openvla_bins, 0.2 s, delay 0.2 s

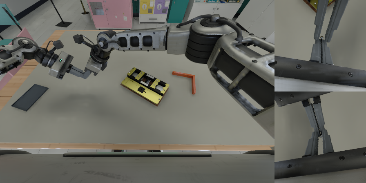R -237 -88 470, -67 41 62, 0 -83 55, 12. L -257 -78 485, 71 38 59, 1 84 -55, 2. Base. Head 0 57. Camera 468, 0 -55 -84

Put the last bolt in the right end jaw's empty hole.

128 128 128 128 128 128 27 128 128 128 128 128 128 8 128 128 128 128 128
